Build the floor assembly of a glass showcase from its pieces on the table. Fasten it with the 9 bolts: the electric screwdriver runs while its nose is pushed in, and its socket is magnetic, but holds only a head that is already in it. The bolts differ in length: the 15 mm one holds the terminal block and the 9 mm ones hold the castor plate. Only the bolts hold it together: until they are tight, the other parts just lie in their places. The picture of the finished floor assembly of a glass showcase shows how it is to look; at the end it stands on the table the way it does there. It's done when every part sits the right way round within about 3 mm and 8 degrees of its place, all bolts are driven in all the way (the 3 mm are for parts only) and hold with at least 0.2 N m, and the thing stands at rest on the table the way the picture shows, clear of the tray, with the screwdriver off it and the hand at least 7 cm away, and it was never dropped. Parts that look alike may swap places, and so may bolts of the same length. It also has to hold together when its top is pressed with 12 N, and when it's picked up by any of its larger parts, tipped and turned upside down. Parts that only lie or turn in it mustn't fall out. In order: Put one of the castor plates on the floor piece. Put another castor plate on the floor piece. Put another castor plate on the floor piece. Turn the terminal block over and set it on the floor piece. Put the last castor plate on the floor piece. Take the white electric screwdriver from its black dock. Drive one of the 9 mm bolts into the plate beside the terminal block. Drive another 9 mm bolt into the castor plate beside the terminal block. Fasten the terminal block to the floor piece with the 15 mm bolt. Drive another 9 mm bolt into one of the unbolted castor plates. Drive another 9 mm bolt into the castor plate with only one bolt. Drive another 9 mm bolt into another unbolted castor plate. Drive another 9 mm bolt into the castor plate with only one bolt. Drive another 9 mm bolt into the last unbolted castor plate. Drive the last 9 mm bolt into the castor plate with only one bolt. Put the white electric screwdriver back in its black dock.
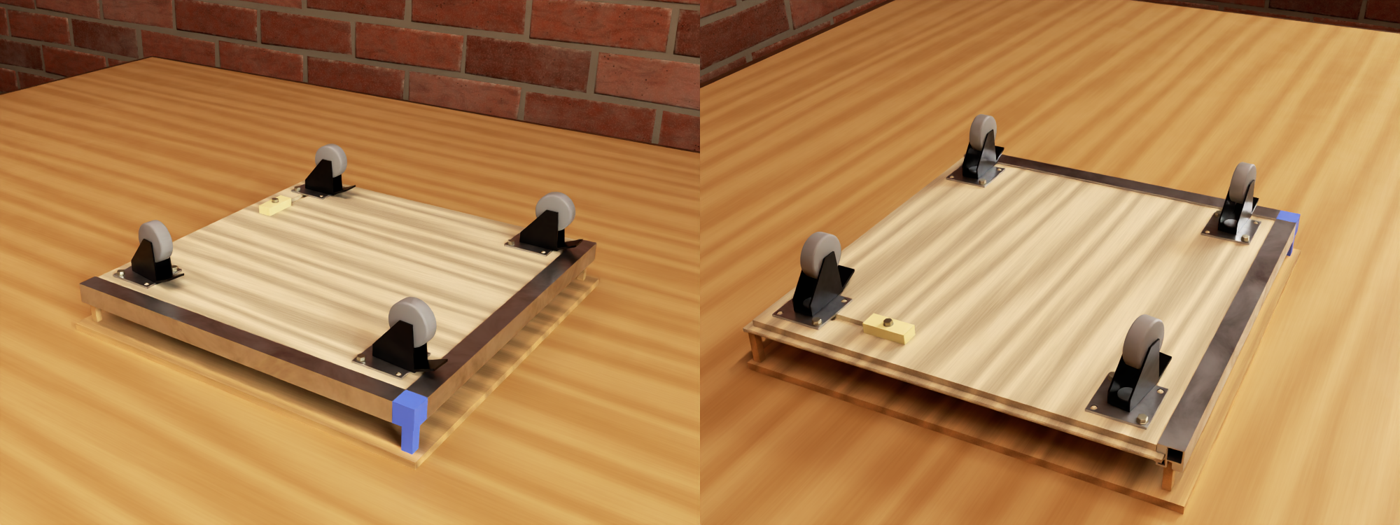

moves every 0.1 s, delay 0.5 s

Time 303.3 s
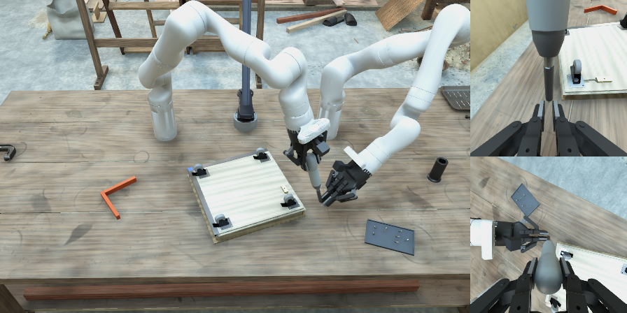C543 R553693450533595499418528449034e468612501 L570736453431566468465509593012e654619513

R493508527497489514500 L524500494510494492497
R494521524497490513500 L524501494510494491500
R496528519498492511500 L525504493510493490500
R497528511499494507500 L525504493510493489500
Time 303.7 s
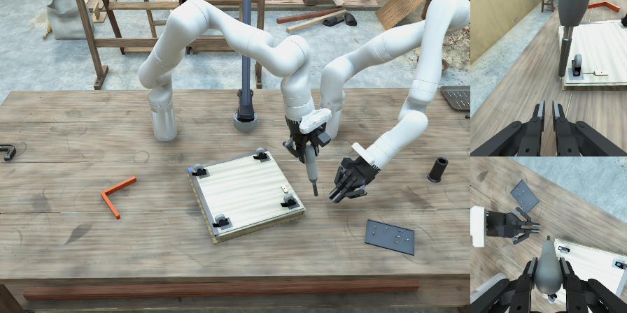C543 R551688454527596499419522445034e469611503 L578733454436570470462506592012e648612517

R499522505500497504500 L526506493511492489500
R500514500 L528507492510491489500
R501507500 L528510492510491488500
L529512493510491487500
